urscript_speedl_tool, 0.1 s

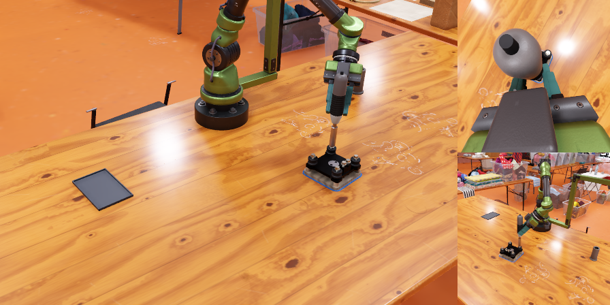R 290 652 1223, -18 77 -62, -96 0 27, 33. Camera 815, 1 54 84, 100 -1 0

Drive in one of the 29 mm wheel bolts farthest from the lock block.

speedl(in_tool([-0.008, 0.003, 0.000, 0.00, 0.00, 0.00]), a=5)
rq_move(255)
